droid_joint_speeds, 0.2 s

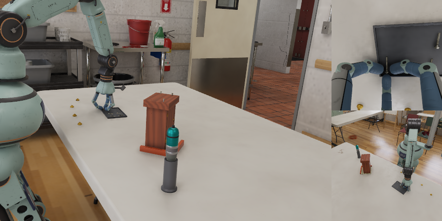R joints -24 56 98 7 22 147, 441 228 6, -4 6 -100, -63 -78 -2, 15, tips 0 -15 132, 13 8 133, -13 7 133. Torso joints 321. Base. Camera -101 -1245 494, 50 81 -29, 86 -51 6

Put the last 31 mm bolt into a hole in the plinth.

[0.02, 0.01, -0.05, -0.01, 0.04, -0.01, 0.90, 0.000, 0.000, 0.000, 0.000, 0.000, 0.000, 0.000, 0.000, 0.000, 0.000, 0.000, 0.000, 0.00]
